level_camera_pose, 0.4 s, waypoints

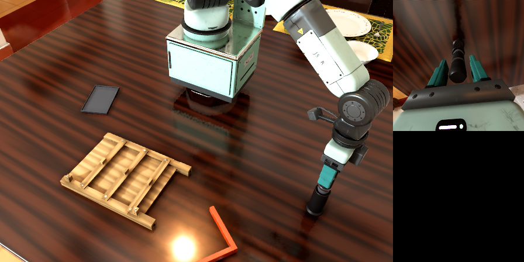R 322 657 505, 0 100 -1, 66 1 75, 52. Camera 813, 0 71 70, 100 0 0
R581664376500600499566501575052

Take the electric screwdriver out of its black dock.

R580666376
